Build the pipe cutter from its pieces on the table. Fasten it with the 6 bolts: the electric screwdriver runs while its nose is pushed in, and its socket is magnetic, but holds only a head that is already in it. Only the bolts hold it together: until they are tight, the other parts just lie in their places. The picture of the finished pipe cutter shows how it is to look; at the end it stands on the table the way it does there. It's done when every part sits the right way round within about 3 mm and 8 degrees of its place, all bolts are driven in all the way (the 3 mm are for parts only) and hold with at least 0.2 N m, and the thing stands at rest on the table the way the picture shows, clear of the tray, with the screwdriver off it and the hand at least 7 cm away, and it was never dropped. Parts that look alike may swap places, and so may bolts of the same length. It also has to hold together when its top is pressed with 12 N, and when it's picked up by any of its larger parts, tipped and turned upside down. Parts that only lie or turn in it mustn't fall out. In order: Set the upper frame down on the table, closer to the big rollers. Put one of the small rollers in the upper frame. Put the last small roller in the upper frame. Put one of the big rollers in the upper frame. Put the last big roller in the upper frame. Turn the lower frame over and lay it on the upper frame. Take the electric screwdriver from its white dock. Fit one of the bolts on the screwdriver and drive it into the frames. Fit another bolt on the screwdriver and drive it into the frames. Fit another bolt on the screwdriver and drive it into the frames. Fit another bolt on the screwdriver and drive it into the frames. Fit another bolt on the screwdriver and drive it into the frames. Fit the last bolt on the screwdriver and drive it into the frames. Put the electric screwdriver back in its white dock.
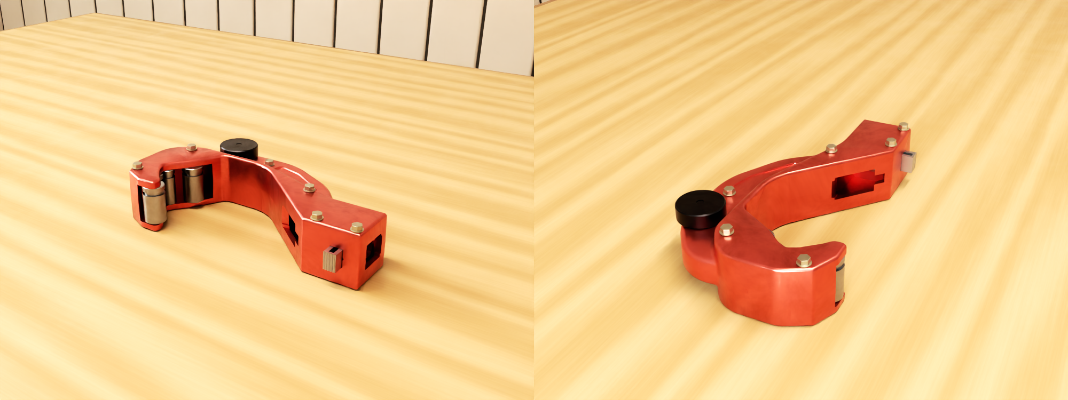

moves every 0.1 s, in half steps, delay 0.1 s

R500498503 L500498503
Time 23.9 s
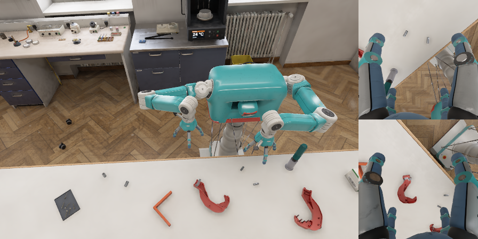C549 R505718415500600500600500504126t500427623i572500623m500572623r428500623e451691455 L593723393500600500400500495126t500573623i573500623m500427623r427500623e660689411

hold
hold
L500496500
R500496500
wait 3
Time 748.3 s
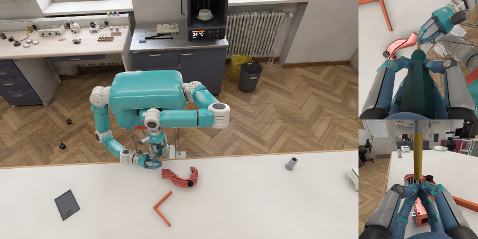C549 R463767401597499476484571432000t500495622i506500623m500506623r494500623e362779465 L466723400500600499401500510023t500519622i518500623m500483622r482500622e538671405

L500494500500472500500m503526484
Lm503526484
L499494501500500500500m503526484
Lm503526484
Lm503526484
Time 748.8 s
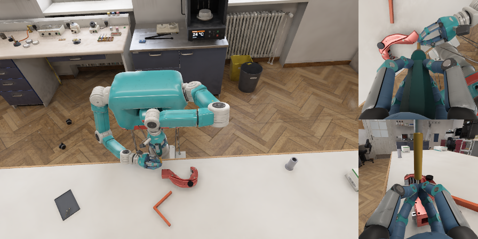C549 R463767401597499476484571432000t500495622i506500623m500506623r494500623e362779465 L466723400500600500400500491023t500519622i518500623m500483622r482500622e538670406

Lm503526484
Lm503526484
Lm503526484
Lm503526484
Lm503526484
Lm503526484
Lm503526484
Lm503526484
Lm503526484
Lm503526484
Lm503526484
Lm503526484
Lm503526484
Lm503526484
Lm503526484
Lm503526484
Lm503526484
Lm503526484
Lm503526484
Lm503526484
Lm503526484
Lm503526484
Lm503526484
Lm503526484
Lm503526484
Lm503526484
Lm503526484
Lm503526484
Lm503526484
Lm503526484
Lm503526484
Lm503526484
Lm503526484
Lm503526484
Lm503526484
Lm503526484
Lm503526484
Lm503526484
Lm503526484
Lt501484492m503526484
Lm503526484
Lm503526484r527501483
Rm500480486 Lm503526484r527501483
Rt500509494i485500490m500485490r515500490 Lm503526484r527501483
Rt500499498i498500496m500497496r503500496 Li473501483m503526483
R500496500t500490500i508500500m500509500r492500500 Li473501483m503526483
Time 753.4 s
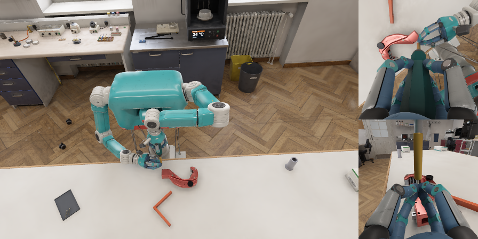C549 R463767401597499476484571432000t500494622i506500623m500506623r494500623e362779465 L466723400500600500400500491023t500519622i518500623m500483622r482500622e538670406

Rt500489501i510500501m500511501r490500501 Li473501484m503526484r527501483
Rr490500501 Li473501484m503526484r527501483
Rr494500501 Li473501484m503526484r527501483
Li473501483m503526484r527501483
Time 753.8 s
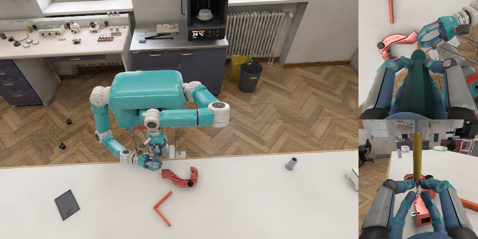C549 R463767401597499476484571432018t500484623i515500623m500515623r485500623e362779465 L466723400500600500400500491023t500519622i518500623m500483622r482500622e538670406

Lt501483491i473501483m503526484r527501483
R489496506 Li473501483m503526484r527501483
R476496508 Li473501483m503526484r527501483
R467498492499496507500 Li473501483m503526484r527501483
R467500470497492516500t500501500m500499500r501500500 Li473501483m503526484r527501483
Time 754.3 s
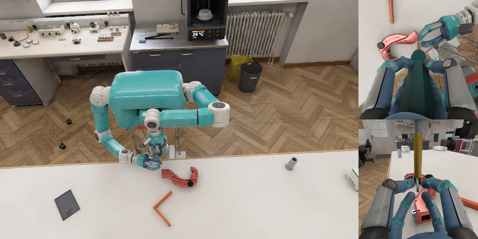C549 R461767402597500476484571431021t500483623i516500623m500517623r483500623e360779466 L466723400500600500400500491023t500519622i518500623m500483622r482500622e538670406

R482502440494486524500 Li473501483m503526484r527501483
R500504416493478531500 Li473501483m503526484r527501483
R517506407493472537500 L500504500i473501483m503526484r527501483
R528506412493466540500i499500500 L500514500i473501483m503526484r527501483
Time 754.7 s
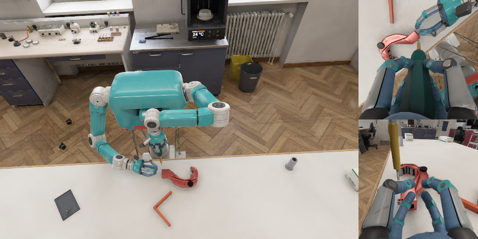C549 R457769390598515487480565427019t500484623i516500623m500516623r484500623e355773448 L466723400500600499400500491023t500519622i518500623m500483622r482500622e538670406

R545506436493458540500 L501522501i473501483m503526484r527501483
R559504465495454538500t500501500m500499500r501500500 L501526501i473501483m503526484r527501483
R571504499497452533500 L501526501i473501483m503526484r527501483
R578504530500452527500 L501522501i473501483m503526484r527501483
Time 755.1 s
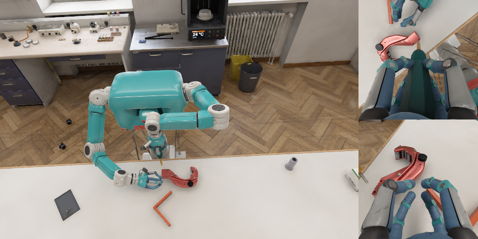C549 R466772376589543514486557419018t500484623i516500623m500516623r484500623e367756419 L466729400500600500400500491023t500519622i518500623m500483622r482500622e538673405

R577504546502458521500 L500512503i473501483m503526484r527501483
R572506552502464515500i499500500 Li473501483m503526484r527501483
R556506548502472510500 Li473501483m503526484r527501483
R539506538503480506500 Li473501483m503526484r527501483
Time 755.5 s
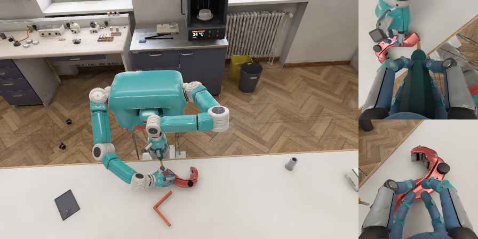C549 R482774385572556541503557418017t500485623i515500623m500515623r485500623e388744409 L466733400500600500400500491023t500519622i518500623m500483622r482500622e538675404

R521514519503488503500 Li473501483m503526484r527501483
R507520507 Li473501483m503526484r527501483
R501520501 Li473501483m503526484r527501483
R499516501 Li473501483m503526484r527501483
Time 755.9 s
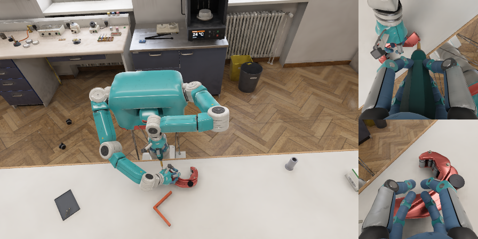C549 R487777390566557550510559420017t500485623i515500623m500515623r485500623e397742410 L466733400500600500400500491023t500519622i518500623m500483622r482500622e538675404

R499512501 Li473501483m503526484r527501483
Rr494500503 Li473501483m503526484r527501483
Rr491500504 L500494500i473501483m503526484r527501483
Rr488500505 Li473501483m503526484r527501483
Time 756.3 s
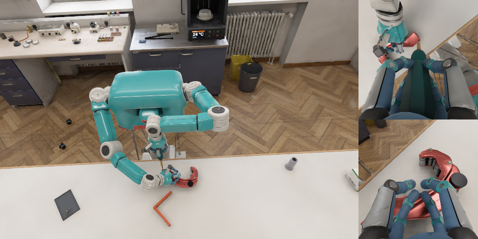C549 R487779390566557550510559420016t500485623i515500623m500515623r493500620e398742410 L466733400500600499400500491023t500519622i518500623m500483622r482500622e538675404

Rr487500505 Li473501483m503526484r527501483
Rr485500506 Li473501483m503526484r527501483
Rr484500506 Li473501483m503526484r527501483
Rr482500506 Li473501483m503526484r527501483
Rr481500506 Li473501483m503526484r527501483
Rr480500506 Li473502483m503526484r527501483
Rr480500506 Li473502483m503526484r527502483
Rr479500506 Li473502483m503526484r527502483
Rr478500505 Li473502483m503526484r527502483
Rr478500505 Li473502483m503526484r527502483
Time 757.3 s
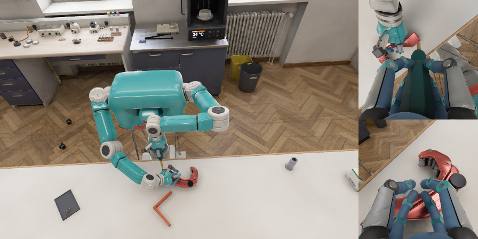C549 R487779390566557550510559420016t500485623i515500623m500515623r489500622e398742410 L466732400500600500400500491023t500519622i518500623m500483622r482500622e538675404

Rr477500505 Li473502483m503526484r527502483
Rr477500505 Li473502483m503526484r527502483
Rr477500505 Li473502483m503526484r527502483
Rr477500505 Li473502483m503526484r527502483
Rr477500505 Li473502483m503526484r527502483
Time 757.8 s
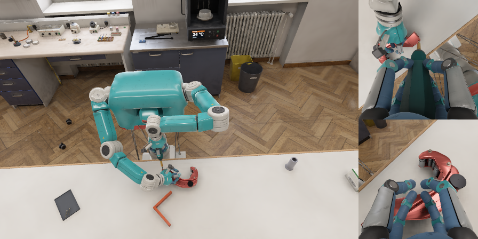C549 R487778390566557550510559420016t500485623i515500623m500515623r487500622e398742410 L466732400500600499400500491023t500519622i518500623m500483622r482500622e538675404

Rr477500505 Li473502483m503525484r527502483
Li473502483m503525484r527502483
Li473502483m503525484r527502483
Li473502483m503526484r527502483
Rr477500505 L500498500i473502483m503525484r527502483
L500504500i473502483m503525484r527502483
L500506500i473502483m503525484r527502483
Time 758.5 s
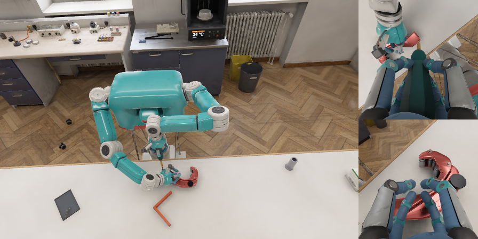C549 R487778390566557550510559420017t500485623i515500623m500515623r486500623e398742410 L466733400500600499400500491023t500519622i518500623m500483622r482500622e538675404

L500506500i473502483m503525484r527502483
L500504503i473502483m503525484r527502483
L500504503i473502483m503525484r527502483
Rr478500505 Li473502483m503525484r527502483
